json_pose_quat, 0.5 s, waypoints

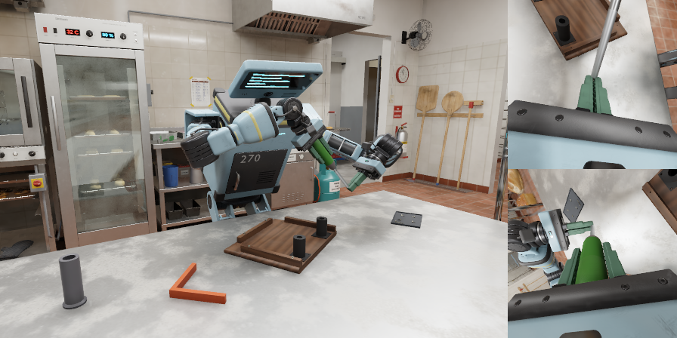R 484 44 259, 12 63 -77, -5 -77 -64, 34. L 503 152 140, -14 -71 -69, -98 18 1, 2. Base. Camera 1323 -665 421, -87 45 -19, 46 89 -1
{"right": {"position": [0.484, 0.044, 0.259], "rotation": [0.337, -0.939, 0.045, -0.047], "gripper": 0.034}, "left": {"position": [0.503, 0.152, 0.140], "rotation": [0.305, 0.591, -0.705, 0.248], "gripper": 0.002}, "base": [0.000, 0.000, 0.000]}

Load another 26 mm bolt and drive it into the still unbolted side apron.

{"right": {"position": [0.484, 0.045, 0.258], "rotation": [0.337, -0.939, 0.045, -0.048], "gripper": 0.024}, "left": {"position": [0.502, 0.150, 0.140], "rotation": [0.307, 0.589, -0.704, 0.250], "gripper": 0.012}}
